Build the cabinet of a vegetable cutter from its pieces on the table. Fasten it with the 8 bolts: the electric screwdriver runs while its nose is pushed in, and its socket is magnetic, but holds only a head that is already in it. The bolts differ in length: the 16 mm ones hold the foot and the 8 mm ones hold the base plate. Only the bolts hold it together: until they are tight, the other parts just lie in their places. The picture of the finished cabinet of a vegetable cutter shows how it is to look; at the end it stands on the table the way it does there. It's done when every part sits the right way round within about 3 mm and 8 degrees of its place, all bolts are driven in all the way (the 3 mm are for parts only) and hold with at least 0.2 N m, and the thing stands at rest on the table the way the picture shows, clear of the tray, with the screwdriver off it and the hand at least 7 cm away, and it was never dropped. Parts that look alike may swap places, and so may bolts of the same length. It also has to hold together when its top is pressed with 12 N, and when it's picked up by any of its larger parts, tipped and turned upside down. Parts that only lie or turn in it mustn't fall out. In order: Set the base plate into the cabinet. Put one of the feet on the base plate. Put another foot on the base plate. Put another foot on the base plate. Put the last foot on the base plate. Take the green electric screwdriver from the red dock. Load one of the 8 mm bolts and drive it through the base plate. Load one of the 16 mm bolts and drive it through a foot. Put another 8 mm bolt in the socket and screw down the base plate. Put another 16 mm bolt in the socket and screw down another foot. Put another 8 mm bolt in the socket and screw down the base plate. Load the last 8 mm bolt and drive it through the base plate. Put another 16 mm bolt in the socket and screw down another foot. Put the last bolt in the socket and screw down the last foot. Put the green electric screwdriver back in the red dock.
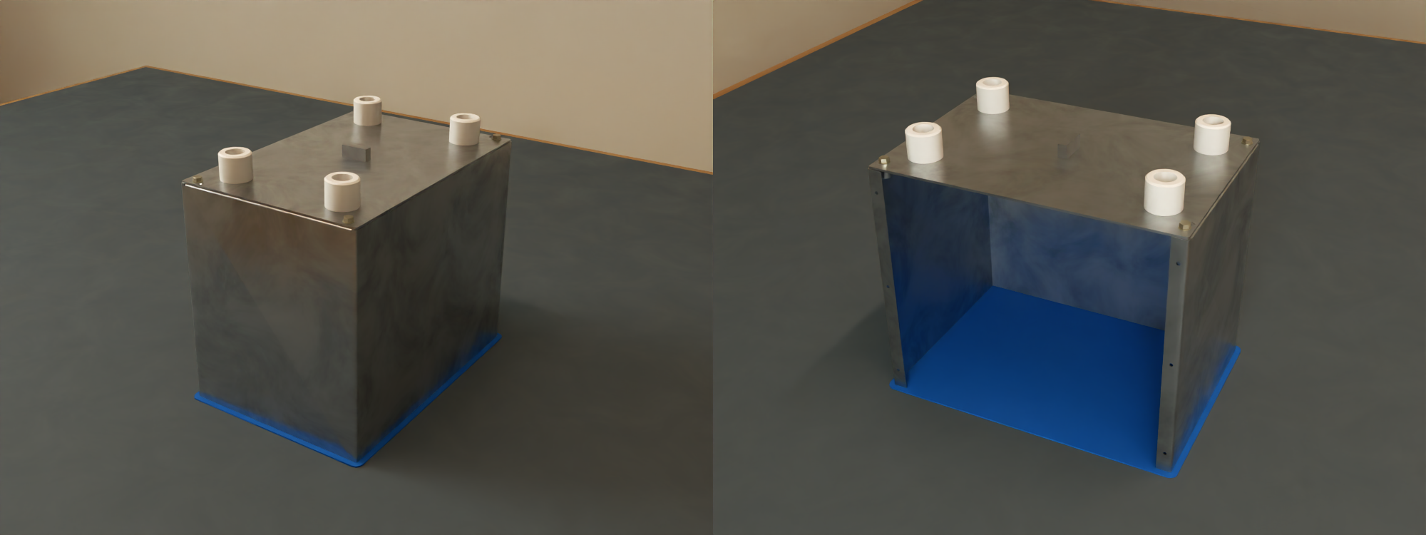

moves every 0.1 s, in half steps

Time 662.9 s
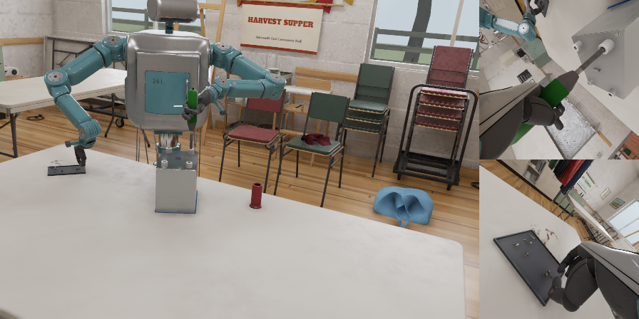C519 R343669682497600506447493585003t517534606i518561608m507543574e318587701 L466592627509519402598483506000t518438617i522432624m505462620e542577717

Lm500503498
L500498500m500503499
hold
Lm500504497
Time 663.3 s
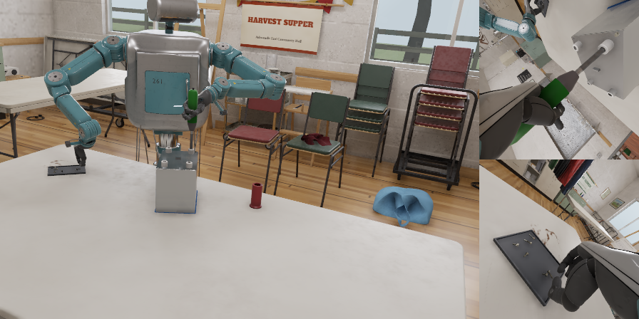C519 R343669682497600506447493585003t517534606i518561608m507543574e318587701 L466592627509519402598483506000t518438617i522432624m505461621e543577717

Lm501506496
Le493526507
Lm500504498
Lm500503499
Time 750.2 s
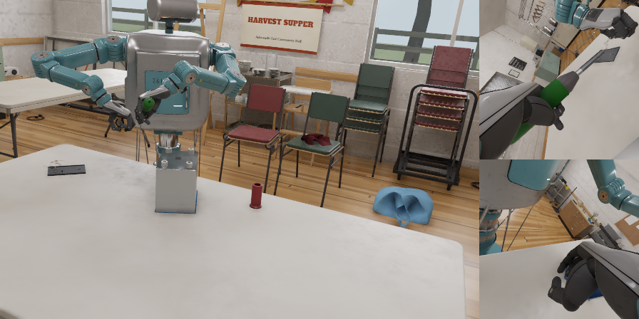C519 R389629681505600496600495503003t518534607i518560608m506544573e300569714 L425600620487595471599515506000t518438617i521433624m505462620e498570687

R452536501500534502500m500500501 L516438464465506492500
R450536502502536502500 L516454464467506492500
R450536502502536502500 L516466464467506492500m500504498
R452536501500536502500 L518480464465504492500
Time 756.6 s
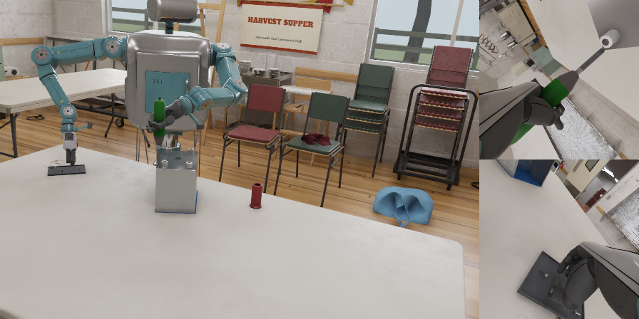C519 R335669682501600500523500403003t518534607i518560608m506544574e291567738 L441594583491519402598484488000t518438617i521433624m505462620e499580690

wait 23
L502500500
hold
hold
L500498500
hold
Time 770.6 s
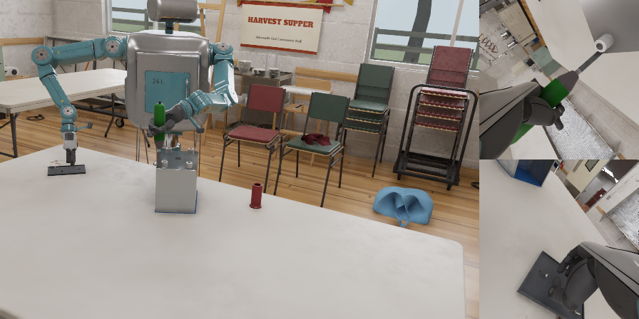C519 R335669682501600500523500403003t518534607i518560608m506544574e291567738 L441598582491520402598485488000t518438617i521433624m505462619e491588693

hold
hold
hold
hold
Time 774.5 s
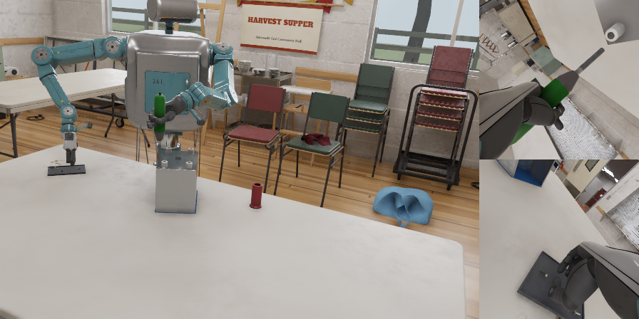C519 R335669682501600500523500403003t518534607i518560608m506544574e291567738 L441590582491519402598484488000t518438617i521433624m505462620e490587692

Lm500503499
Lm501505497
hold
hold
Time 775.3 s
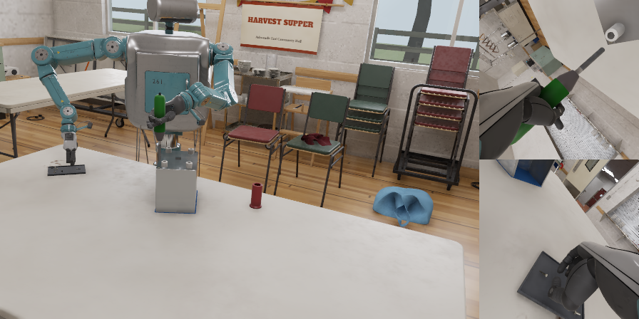C519 R335669682501600500523500403003t518534607i518560608m506544574e291567738 L441590582491519402598484488000t518438617i521433624m505461620e490587692

hold
hold
Lm500503498
Lm500503499
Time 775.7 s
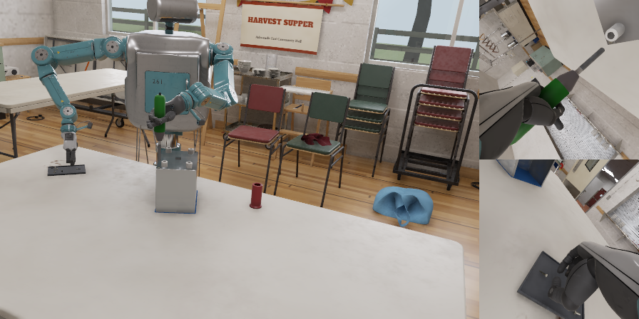C519 R335669682501600500523500403003t518534607i518560608m506544574e291567738 L441590582491519402598484488000t518438617i521433624m505462620e490587692

Lm500503498
Lm501505497
Lm501506496
Lm501505497
Lm500503498
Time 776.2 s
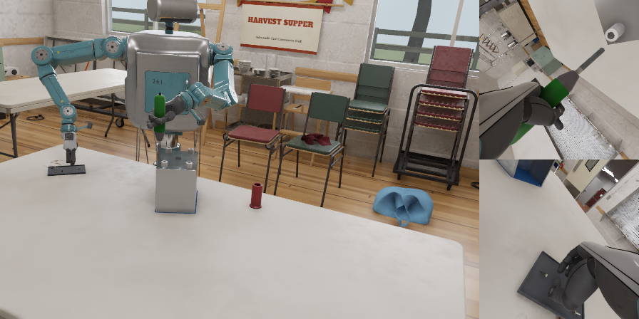C519 R335669682501600500523500403003t518534607i518560608m506544574e291567738 L441590582491519402598484488000t518438617i521433624m505462619e490587692

Lm500503499
hold
Lm500505497
hold
Lm501506496
hold
Lm500505497
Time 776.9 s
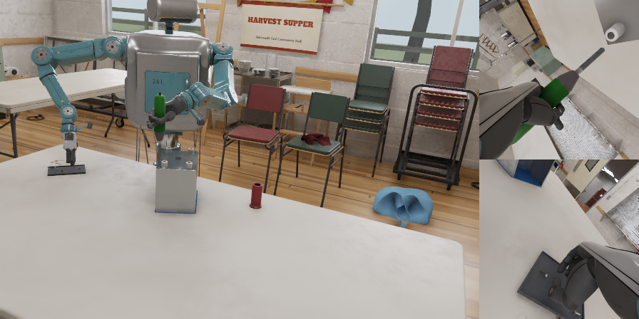C519 R335669682501600500523500403003t518534607i518560608m506544574e291567738 L441590582491519402598484488000t518438617i521433624m505462619e490587692

Lm500503499
hold
Lm500504498
Lm501505496
Lm501506496
Lm500505497
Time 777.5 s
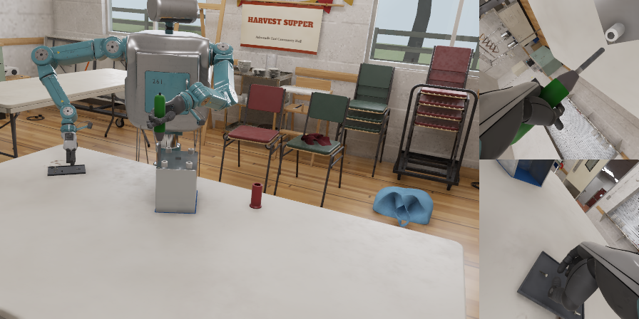C519 R335669682501600500523500403003t518534607i518560608m506544574e291567738 L441590582491519402598484488000t518438617i521433624m505462619e490587692

Lm500503499
hold
Lm500504498
Lm501505497
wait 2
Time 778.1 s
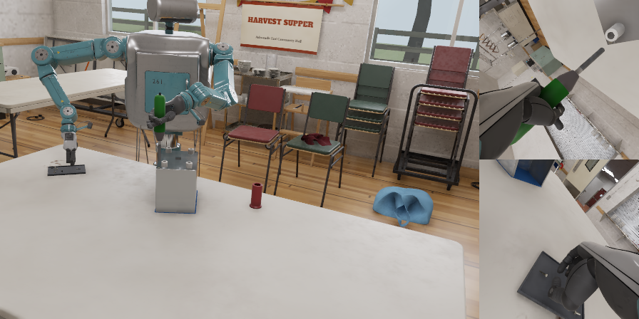C519 R335669682501600500523500403003t518534607i518560608m506544574e291567738 L441590582491519402598484488000t518438617i521433624m505462620e490587692

Lm500503498
hold
hold
Lm501505497
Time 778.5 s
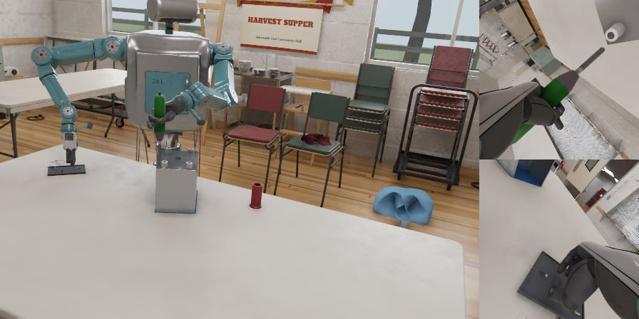C519 R335669682501600500523500403003t518534607i518560608m506544574e291567738 L441590582491519402598484488000t518438617i521433624m505462620e490587692

hold
hold
Lm500503499
hold
hold
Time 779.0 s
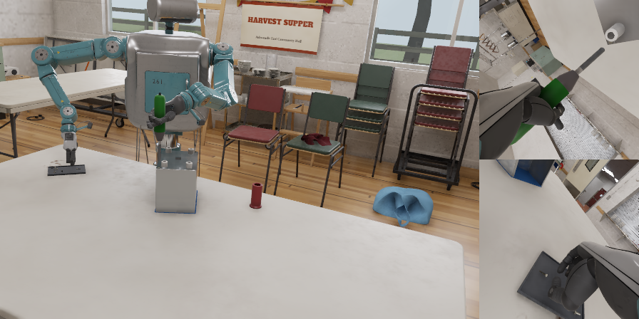C519 R335669682501600500523500403003t518534607i518560608m506544574e291567738 L441590582491519402598484488000t518438617i521433624m505461620e490587692

Lm501505496
Lm501506496
R504502502
R514512502500494500500 Lm500503499
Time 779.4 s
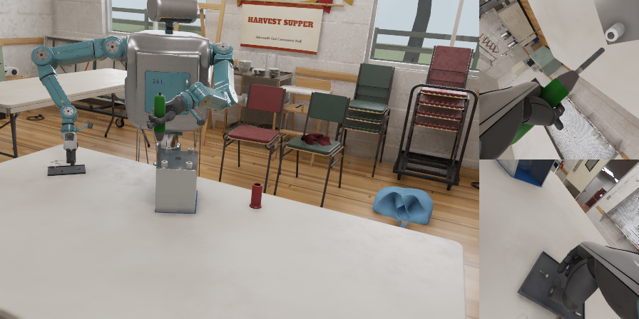C519 R335669682501600500523500403003t518534607i518560608m506544574e291567738 L441590582491519402598484488000t518438617i521433624m505462619e490587692

R523520506500488500500
R521524504500490500500
R512522503 Lm501505497
R504514502500498500500 Lm501506496
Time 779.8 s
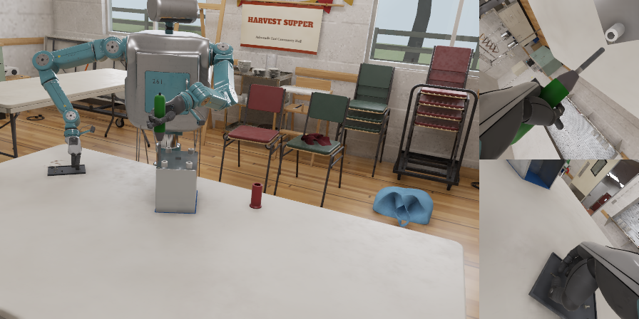C519 R339674683500600500529500404003t518534607i518560608m506544574e293572737 L441590582491519402598484488000t518438617i521433624m505462620e490587692

Lm501505497
R500500500 Lm500503498
hold
hold
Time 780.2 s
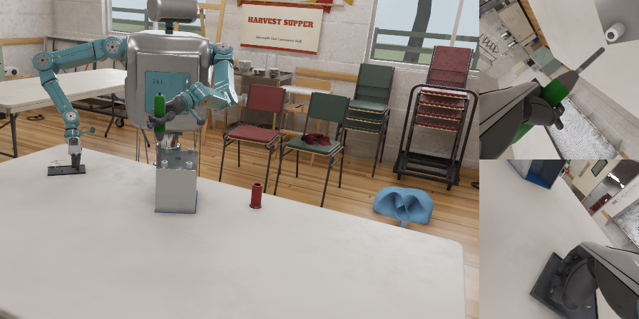C519 R339674683500600500530500405003t518534607i518560608m506544574e293572737 L441590582491519402598484488000t518438617i521433624m505462620e490587692

Lm501505497
hold
hold
R500502500 Lm500503499
R500506500
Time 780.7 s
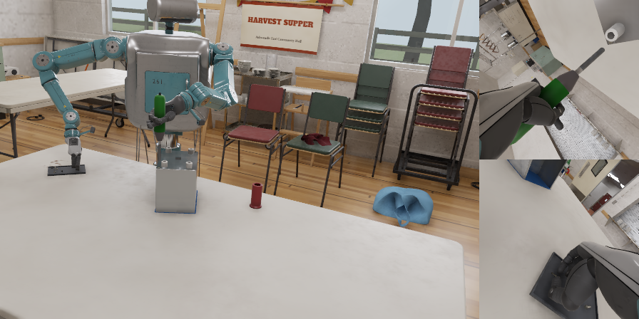C519 R339674683500600500530500405003t518534607i518560608m506544574e293573737 L441590582491519402598484488000t518438617i521433624m505462619e490587692

R500510500
R500510500 Lm501506496
R500500502
Ri499501501
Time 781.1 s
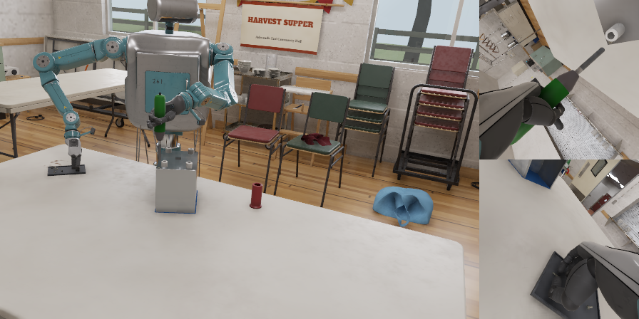C519 R339675683501600500530500405003t518534607i519560608m506544574e293573737 L441590582491519402598484488000t518438617i521433624m505462620e491587692

Lm500503498
hold
R498500500
Lm501505497
hold
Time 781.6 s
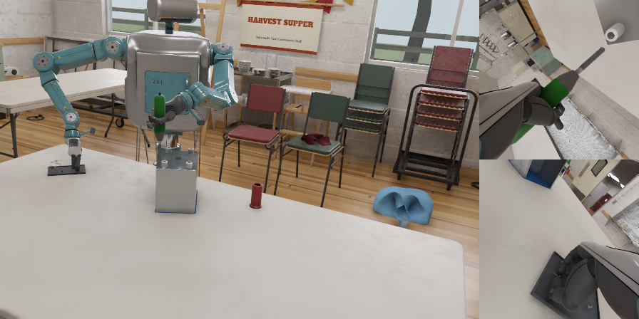C519 R339675683501600500530500405003t518534607i518560608m506544574e293573737 L441590582491519402598484488000t518438617i521433624m505462620e490587692

hold
Rt500502500i500497500 Lm500503499
Rt500505500i501495500
Ri501495500
Ri501495500 Lm501505497
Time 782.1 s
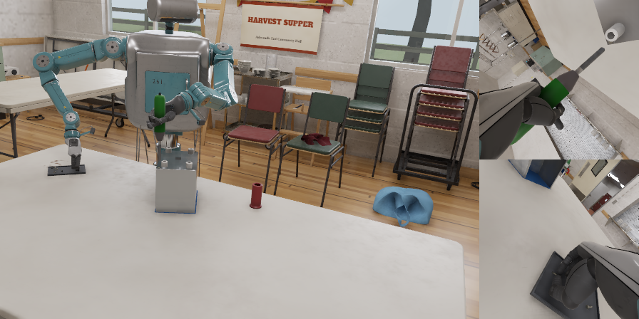C519 R339675683500600500530500405000t518538607i519556608m506544574e293573737 L441590582491519402598484488000t518438617i521433624m505461620e490587692

Ri500495500 Lm501506496
Lm501505497
R500502502t500504500 Lm500503498
Rt500501498i500499499
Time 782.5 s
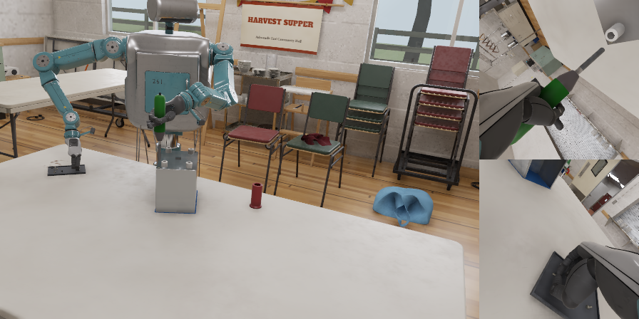C519 R339675683501600500530500405000t518539607i519552608m506544574e293573737 L441590582491519402598484488000t518438617i521433624m505462620e490587692

Rt500501498i500498499m500500498
Rt500502498m500500497 Lm501505497
Ri500497499m500500497
Rm500500497
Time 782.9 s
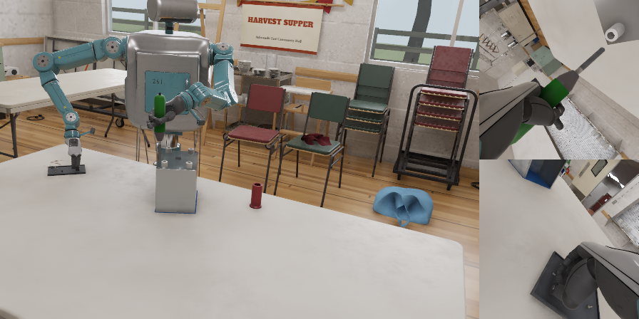C519 R339675683501600500530500405000t518539606i519552608m506544571e293573737 L441590582491519402598484488000t518438617i521433624m505462619e490587692

Rm500500497 Lm500503499
hold
hold
Rt500502500 Lm501505496
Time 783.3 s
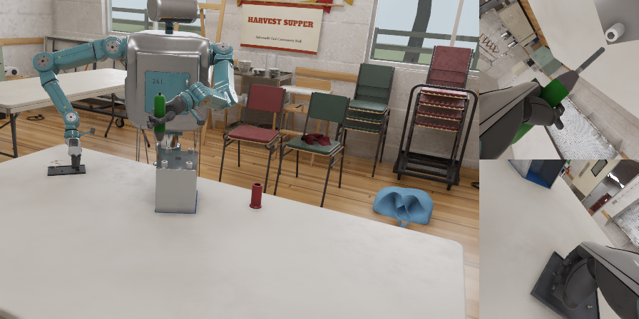C519 R339675683501600500530500405000t518539606i519552608m507544568e293573737 L441590582491519402598484488000t518438617i521433624m505461620e490587692

Lm501506496
R500500500
Lm500503499
R500502500
hold
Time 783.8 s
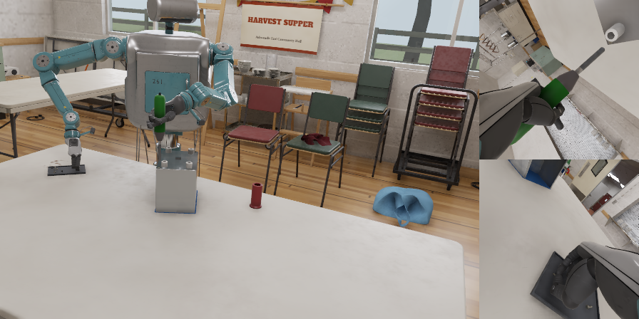C519 R339675683501600500530500405000t518539606i519552608m507544568e293573737 L441590582491519402598484488000t518438617i521433624m505462620e490587692

Lm501505497
Lm501506496
Ri501497498 Lm501505497
Lm500503498
Re502520532
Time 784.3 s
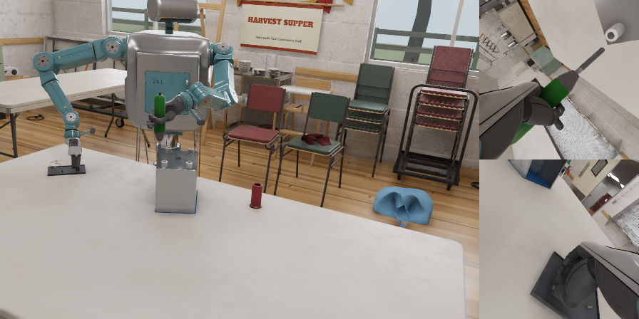C519 R339675683501600500530500405000t518539606i519552608m507544568e293573737 L441590582491519402598484488000t518438617i521433624m505462620e490587692

hold
Lm501505497
hold
hold
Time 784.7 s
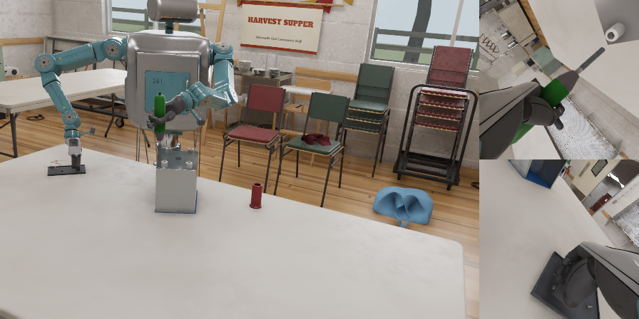C519 R339675683501600500530500405000t518539606i520552608m506544568e293576741 L441590582491519402598484488000t518438617i521433624m505462620e490587692

Lm500503499
hold
hold
Li499516494m501506496
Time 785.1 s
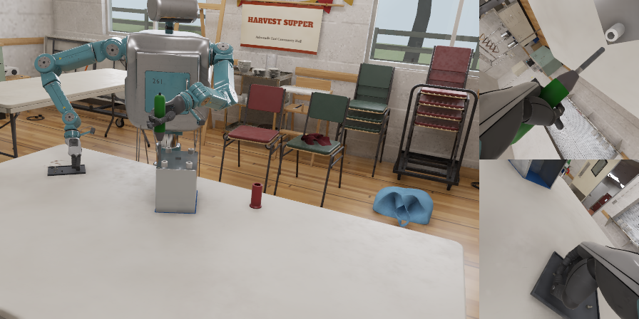C519 R339675683501600500530500405000t517539606i520552608m506544568e293576741 L441590582491519402598484488000t518438617i521433624m505461621e490587692

hold
hold
Lm500503498
Rt501501499
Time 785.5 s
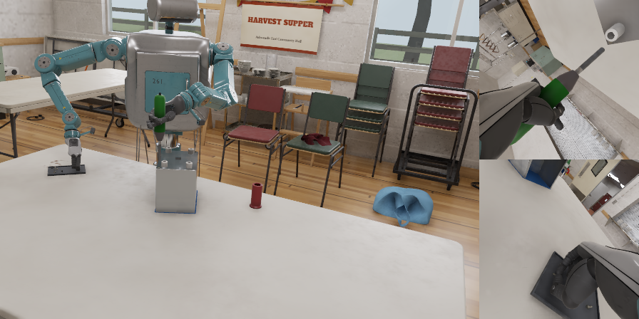C519 R339675683501600500530500405000t518539606i520552608m506544568e293576741 L441590582491519402598484488000t518438617i522432624m505462620e490587692

hold
Lm501505497
hold
Rt500502500
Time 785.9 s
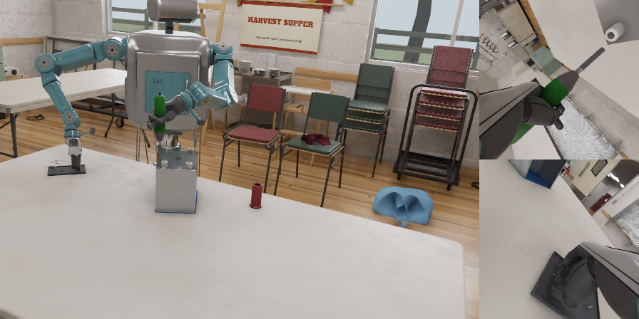C519 R339675683501600500530500405000t518539606i520552608m506544568e293576741 L441590582491519402598484488000t518438617i522432624m505462619e490587692

Lm500503499
hold
hold
Lm501505497
Lm501506496
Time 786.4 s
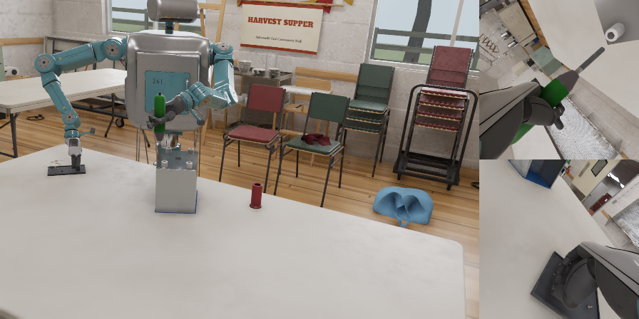C519 R339675683501600500530500405000t518539606i520552608m506544568e293576741 L441590582491519402598484488000t518438617i522432624m505461620e490587692

hold
Lm500504498
Lm500503499
Lm500504498
Lm501505496
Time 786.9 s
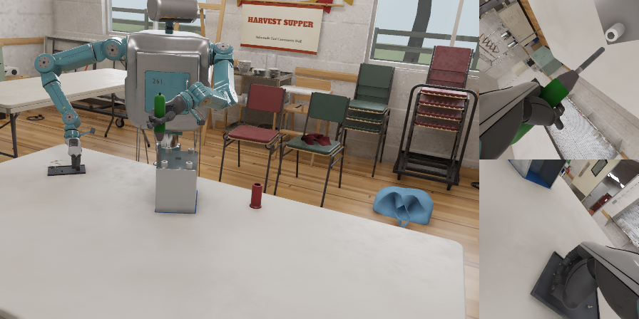C519 R339675683501600500530500405000t518539606i520552608m506544568e293576741 L441590582491519402598484488000t518438617i522432624m505462620e490587692

Lm501506496
Lm501505497
Lm500503499
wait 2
Lt505484490m501505497
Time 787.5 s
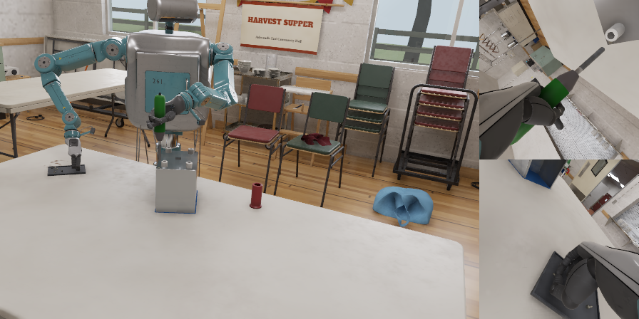C519 R339675683501600500530500405000t518539606i520552608m506544568e293576741 L441590582491519402598484488000t518438617i522432624m505462620e490587692

Lm501506496
Lm501505497
Lm500504498
hold
hold
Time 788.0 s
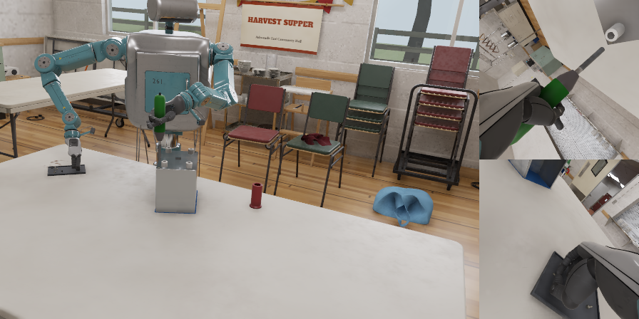C519 R339675683501600500530500405000t518539606i520552608m506544568e293576741 L441590582491519402598484488000t519438617i522432624m505462620e490587692

Lm501505496
Lm501506496
Lm501505497
Lm500503499
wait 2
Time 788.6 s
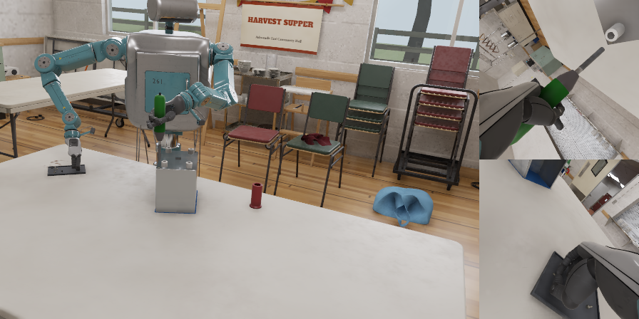C519 R339675683501600500530500405000t518539606i520552608m506544568e293576741 L441590582491519402598484488000t519438617i522432624m505462620e490587692

Lm501505497
Lm501506496
hold
Lm500504498
Lm500503499
Lm500504498
Lm501505496
Lm501506496
Lm501505497
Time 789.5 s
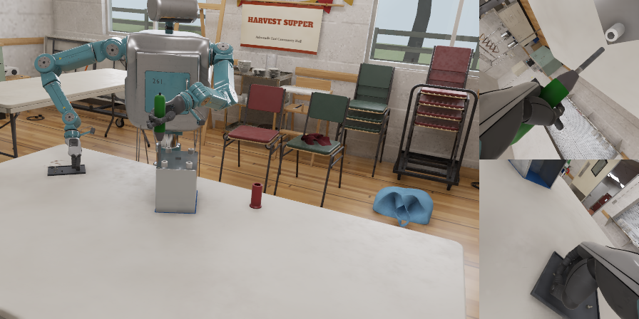C519 R339675683501600500530500405000t518539606i520552608m506544568e293576741 L441590582491519402598484488000t519438617i522432624m505463619e490587692

Lm500503499
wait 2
Lm501505497
Lm501506496
Lm501505496
Lm500504498
Lm500503499
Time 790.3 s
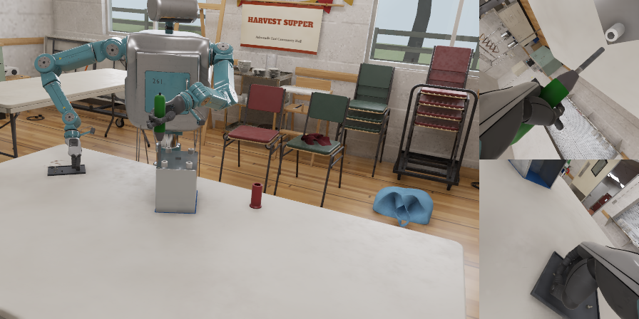C519 R339675683501600500530500405000t518539606i520552608m506544568e293576741 L441590582491519402598484488000t519438617i522432624m505462620e490587692

hold
Lm501505497
Lm501506496
hold
Lm500504498
Lm500503498
Lm500504498
Lm501505497
Lm501506496
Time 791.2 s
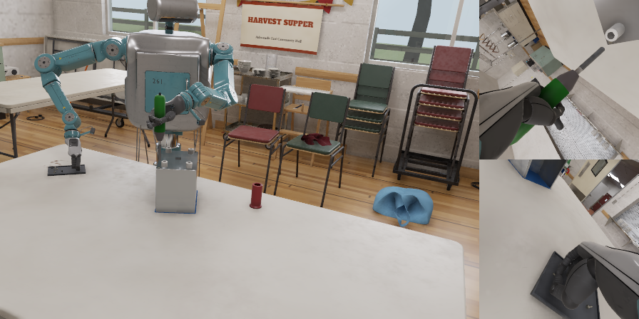C519 R339675683501600500530500405000t518539606i520552608m506544568e293576741 L441590582491519402598484488000t519438617i522432624m505462620e490587692

hold
Lm500504498
Lm500503499
R502488502 L497502508508498501500m500503498
R504466502500498500500 L492510521519498504500m501505497
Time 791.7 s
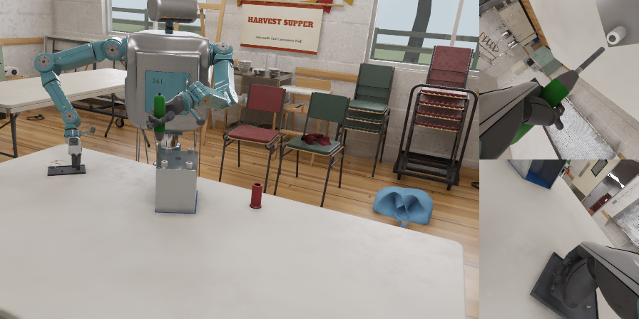C519 R339674683500600500530500405000t518539606i520552608m506544568e293575741 L441591583491521403598485488000t519438617i522432624m505462620e491587692

R516452498500488500500 L487514532527496507500
R534448496500474500500 L486516536533496508500
R546452495500466500500 L484518538533496508500m500503498
R550456496500464498500 L486518538533494506500
